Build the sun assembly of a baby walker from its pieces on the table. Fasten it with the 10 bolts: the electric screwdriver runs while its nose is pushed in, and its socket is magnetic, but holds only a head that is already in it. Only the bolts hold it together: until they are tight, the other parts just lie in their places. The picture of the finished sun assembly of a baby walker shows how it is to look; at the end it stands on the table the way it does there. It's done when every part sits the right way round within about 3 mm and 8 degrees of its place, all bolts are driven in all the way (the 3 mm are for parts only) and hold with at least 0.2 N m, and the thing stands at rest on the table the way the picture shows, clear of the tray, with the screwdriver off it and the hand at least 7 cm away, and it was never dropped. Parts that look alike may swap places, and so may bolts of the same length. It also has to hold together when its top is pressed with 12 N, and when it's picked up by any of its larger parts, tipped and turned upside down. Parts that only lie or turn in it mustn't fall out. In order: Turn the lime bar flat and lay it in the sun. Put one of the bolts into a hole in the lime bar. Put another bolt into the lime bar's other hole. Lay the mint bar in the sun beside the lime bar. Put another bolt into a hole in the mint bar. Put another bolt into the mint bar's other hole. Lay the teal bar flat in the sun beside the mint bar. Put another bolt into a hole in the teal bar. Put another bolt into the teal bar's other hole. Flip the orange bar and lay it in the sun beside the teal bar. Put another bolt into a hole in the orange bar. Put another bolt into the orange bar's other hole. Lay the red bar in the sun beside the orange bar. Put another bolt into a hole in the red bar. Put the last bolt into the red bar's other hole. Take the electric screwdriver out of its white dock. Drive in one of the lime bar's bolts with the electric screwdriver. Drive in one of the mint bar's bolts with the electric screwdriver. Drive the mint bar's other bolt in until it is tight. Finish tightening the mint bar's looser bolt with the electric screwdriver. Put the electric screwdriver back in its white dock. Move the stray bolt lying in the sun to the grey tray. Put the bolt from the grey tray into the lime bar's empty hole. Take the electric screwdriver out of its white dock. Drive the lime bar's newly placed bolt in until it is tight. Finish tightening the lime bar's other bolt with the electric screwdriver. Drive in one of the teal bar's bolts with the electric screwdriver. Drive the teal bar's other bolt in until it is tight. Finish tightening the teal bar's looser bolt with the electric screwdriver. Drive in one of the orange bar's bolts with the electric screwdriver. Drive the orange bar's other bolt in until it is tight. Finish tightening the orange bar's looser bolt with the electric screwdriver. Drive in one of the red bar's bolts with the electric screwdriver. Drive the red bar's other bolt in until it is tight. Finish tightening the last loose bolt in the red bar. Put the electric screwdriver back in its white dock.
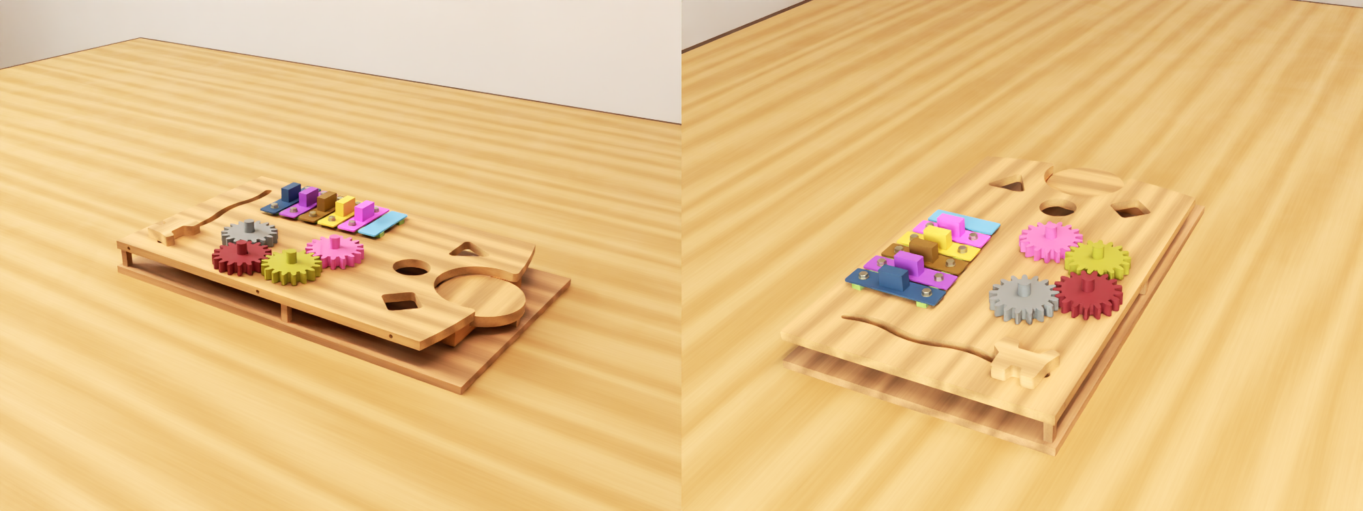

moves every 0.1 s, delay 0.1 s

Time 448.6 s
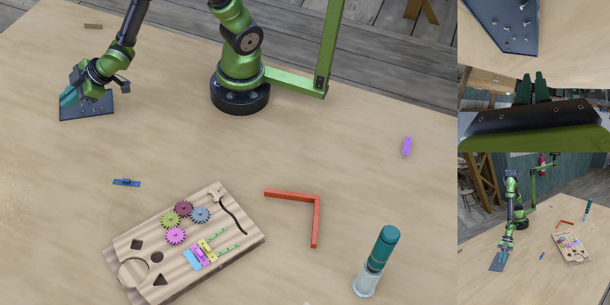C550 R390726487425566502520526406012e475621491

R477500535485521507500
R483499529488517506500
R489500520491512504500
R493500513494508503500
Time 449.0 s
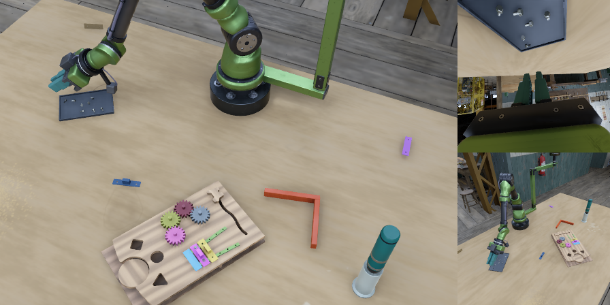C550 R381726501421560512489505401012e467625496

R496500508496505502500
R498500504
hold
R500500500500500500500
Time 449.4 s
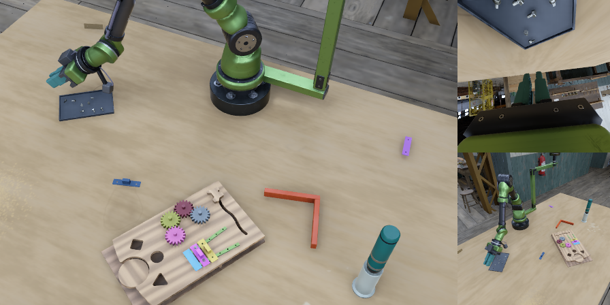C550 R380726504420559514483500401012e465626497

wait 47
R500501500
R504504499
R509508498
R515515496e494504502
R520520495500499500500
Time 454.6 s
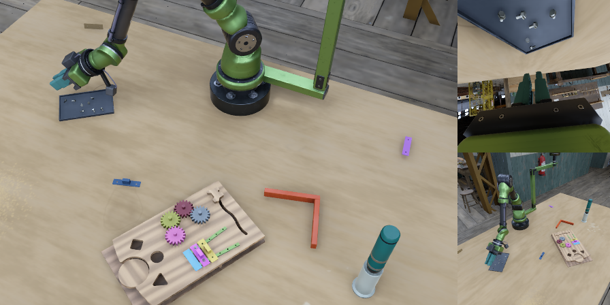C550 R382729504420558514483500401012e465626497

R519520496
R514517496
R509513498
R504510500
